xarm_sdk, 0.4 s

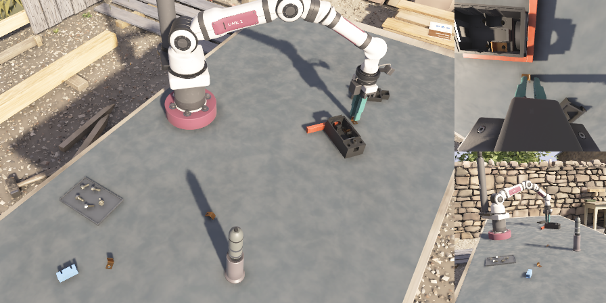R 522 -135 24, 0 -2 -100, -11 99 -2, 14. Camera -66 -1007 880, 13 67 -73, 98 -18 0
arm.set_servo_cartesian([521.5, -135.1, 23.7, -179.1, -0.1, -173.4])
arm.set_gripper_position(149)

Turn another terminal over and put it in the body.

arm.set_servo_cartesian([521.6, -135.2, 24.1, -179.1, 0.0, -173.5])
arm.set_gripper_position(0)
